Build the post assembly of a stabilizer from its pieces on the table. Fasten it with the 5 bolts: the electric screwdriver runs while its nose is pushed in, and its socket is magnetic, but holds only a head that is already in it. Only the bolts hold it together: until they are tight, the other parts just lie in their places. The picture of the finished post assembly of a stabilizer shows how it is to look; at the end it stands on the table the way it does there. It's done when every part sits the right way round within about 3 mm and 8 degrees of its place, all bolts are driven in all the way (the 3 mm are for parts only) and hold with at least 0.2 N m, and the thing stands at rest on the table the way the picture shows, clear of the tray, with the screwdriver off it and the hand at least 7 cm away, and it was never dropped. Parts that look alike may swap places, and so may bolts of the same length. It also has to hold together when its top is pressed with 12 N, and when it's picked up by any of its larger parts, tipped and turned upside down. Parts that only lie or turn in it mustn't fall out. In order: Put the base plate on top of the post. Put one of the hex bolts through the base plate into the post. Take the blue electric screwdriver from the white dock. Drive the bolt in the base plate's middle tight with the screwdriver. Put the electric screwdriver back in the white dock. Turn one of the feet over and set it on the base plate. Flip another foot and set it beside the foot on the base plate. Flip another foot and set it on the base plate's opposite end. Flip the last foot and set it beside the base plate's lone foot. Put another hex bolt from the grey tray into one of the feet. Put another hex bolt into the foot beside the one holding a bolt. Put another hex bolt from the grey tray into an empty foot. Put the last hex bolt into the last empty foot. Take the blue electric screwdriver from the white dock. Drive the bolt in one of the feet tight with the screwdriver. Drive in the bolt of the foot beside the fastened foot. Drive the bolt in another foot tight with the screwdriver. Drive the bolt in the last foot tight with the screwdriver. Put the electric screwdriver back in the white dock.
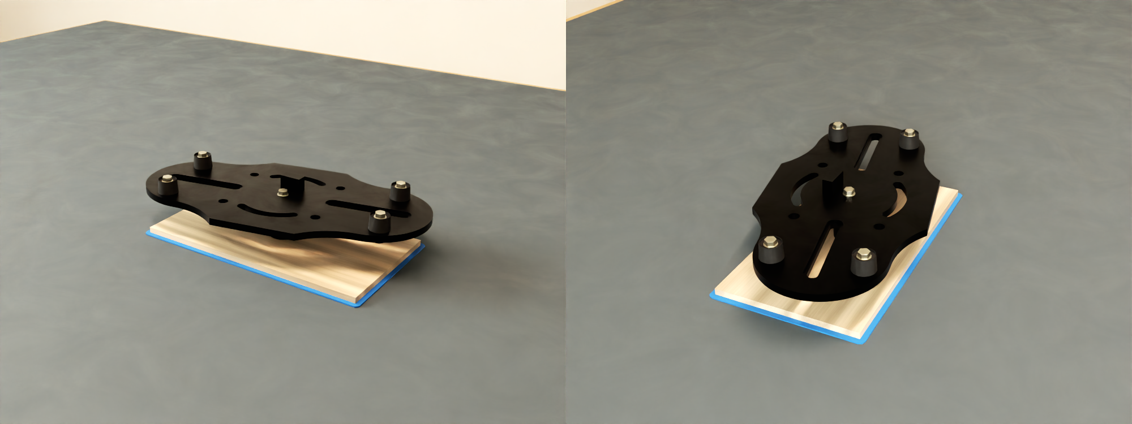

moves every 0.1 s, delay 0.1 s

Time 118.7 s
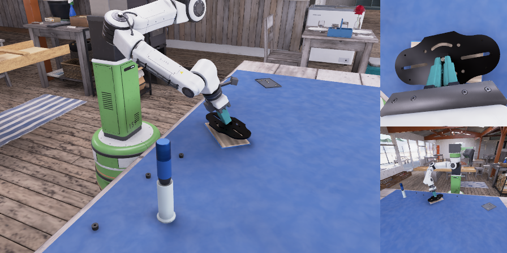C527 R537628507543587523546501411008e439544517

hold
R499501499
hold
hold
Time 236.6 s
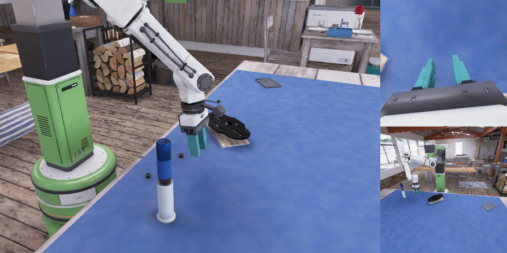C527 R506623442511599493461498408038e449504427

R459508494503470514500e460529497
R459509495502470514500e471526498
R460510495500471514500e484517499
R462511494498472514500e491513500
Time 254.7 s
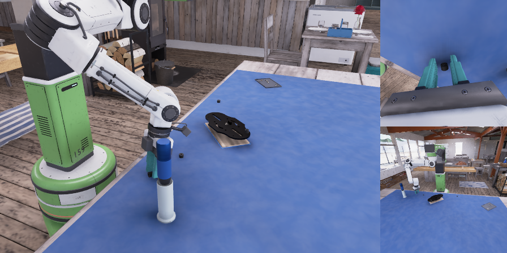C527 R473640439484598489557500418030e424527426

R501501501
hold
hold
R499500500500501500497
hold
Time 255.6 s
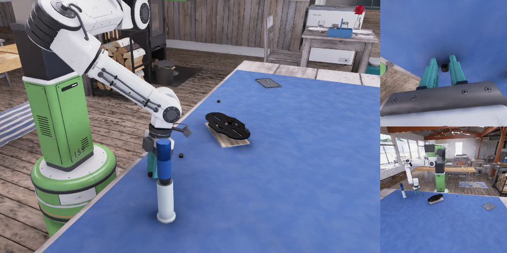C527 R473640439483598490557501418027e425527426

R500500500500500500497
hold
R500499500500500500497
hold
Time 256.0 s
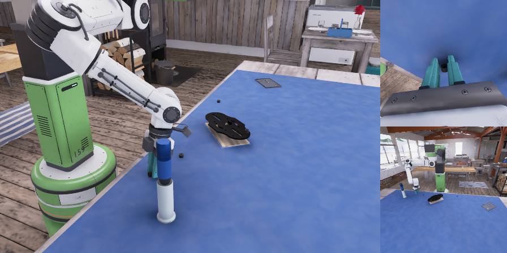C527 R473640439483598490557501418021e425528426

R500500500500500500497
R500500500
R500500500500500500497
hold
hold
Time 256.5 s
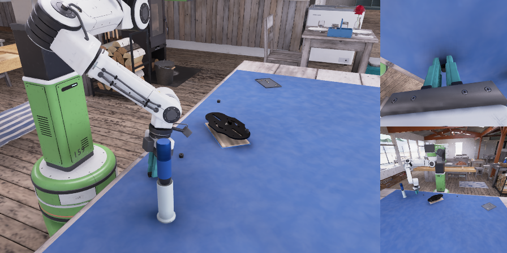C527 R473640439483598490557501418015e425527426

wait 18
R501498501500499499500
R504494503501498498500
R508489506503497496500
R514486509505495494500
R521484513508492491500
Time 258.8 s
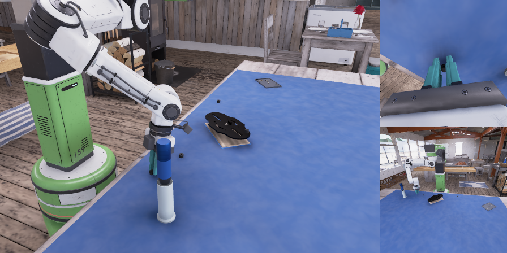C527 R476637441488599492560501420015e423525426

R528482518511490488500
R535481523514488485500e487503504
R542481528517485484500
R547483530519484483500e493525502
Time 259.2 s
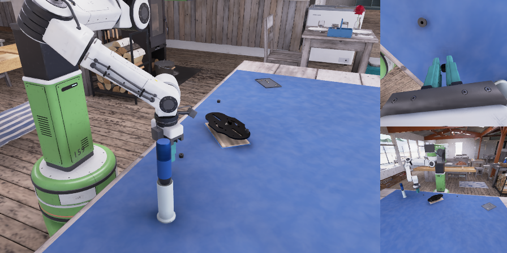C527 R486631448503600505570502429015e420524427

R548487532520484483500
R547489533521484484500
R548492535522484486500e515555499
R548493535523484488500
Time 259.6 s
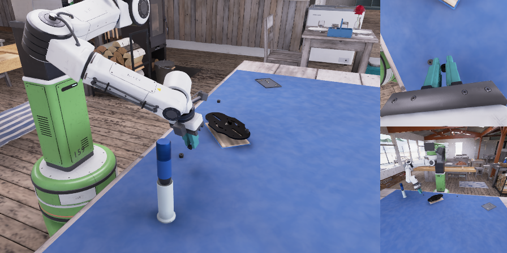C527 R508624463521589540587502450015e422542428

R546494535524484489500
R544495533523484490500
R540500531522486492500
R535501527519488494500
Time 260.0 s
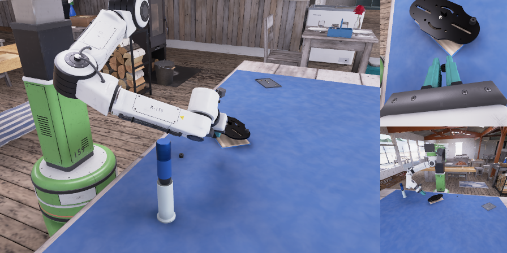C527 R525622475521570568595502469015e433560429

R528502523516490495500
R522502518512492496500
R515504513508494498500
R510503508505496499500
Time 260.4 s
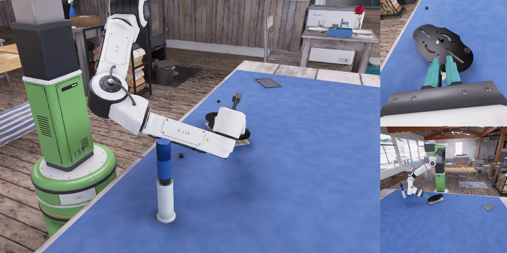C527 R538623485513549587599500486015e452575434

R505502505
R502502502501500500500
hold
hold
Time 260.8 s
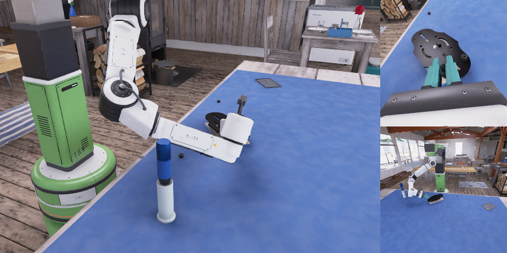C527 R541624487511545589599500488015e454576435

hold
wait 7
R500501499
R500502499500499500500
R500502499
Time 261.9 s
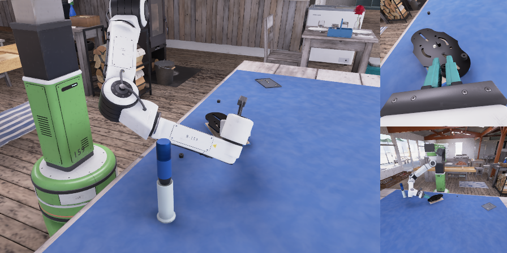C527 R541624487511545589599500488015e454576435

R501502500
R500502500
R500502501
R499501500
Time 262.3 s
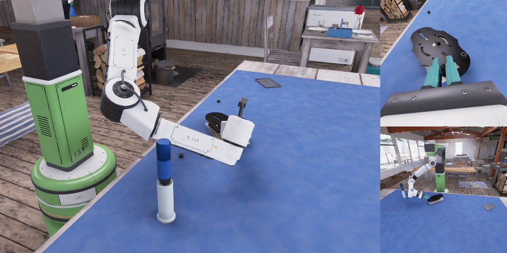C527 R541625487510545589599500489015e455577435

R500501500
R500501500
R500501500
R500501500
